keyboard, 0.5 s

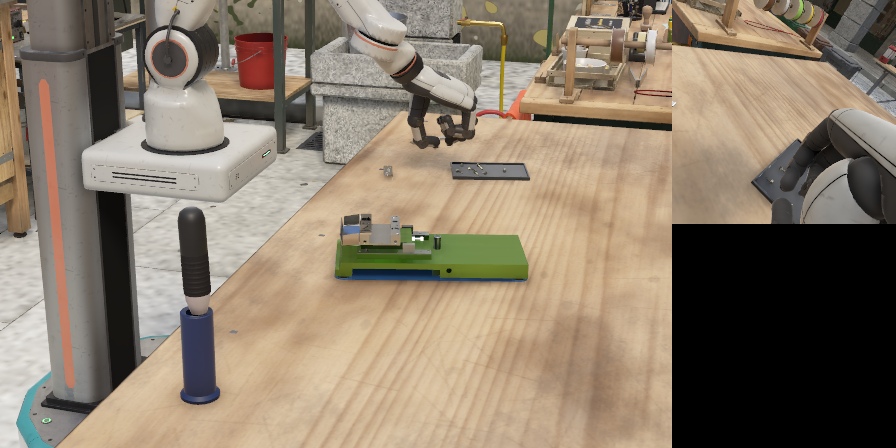R 209 606 2104, 4 98 17, 96 -9 27, 0, tips 24 50 155, 26 83 157, 9 61 105, -14 57 93, -30 56 84. Base. Camera 1415, 0 34 94, 100 0 0

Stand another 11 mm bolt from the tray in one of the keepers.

> d3 f1 s7 k2 e33 j3 x1
